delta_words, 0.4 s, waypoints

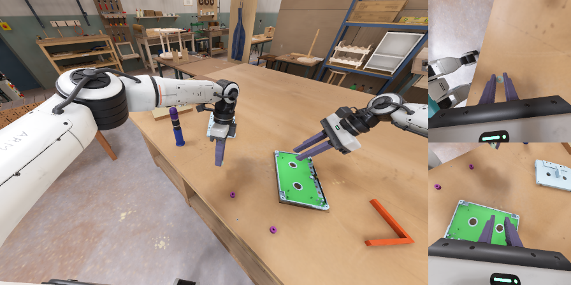R 331 412 377, -49 86 15, 12 -10 99, 27. L 20 430 358, -6 98 -20, 28 20 94, 21. Base. Camera 521, 0 68 73, 100 0 0

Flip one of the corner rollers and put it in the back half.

R left 50 up 26 near 43 tipaway 8 ccw 5 tipleft 23 open 4 L right 13 up 12 near 14 tipnear 9 ccw 8 tipright 6 close 5 B500500500
